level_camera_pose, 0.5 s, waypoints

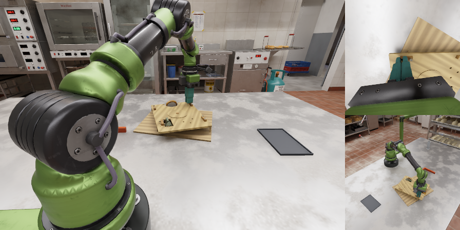R 74 256 706, 1 100 0, 38 0 -93, 5. Camera 314, -1 43 90, 100 1 0
R519564427501600500538500407005

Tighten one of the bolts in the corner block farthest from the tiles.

R519564428500600500465500406006
